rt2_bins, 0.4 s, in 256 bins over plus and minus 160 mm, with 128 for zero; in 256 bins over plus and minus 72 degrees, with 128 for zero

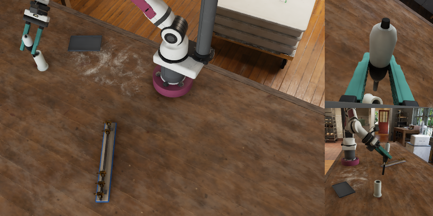R 270 -470 969, 74 1 -67, 29 -91 31, 30. Camera 763 382 1848, -48 -27 -84, -49 87 -1

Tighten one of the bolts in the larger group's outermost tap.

0 163 182 125 109 153 196 255
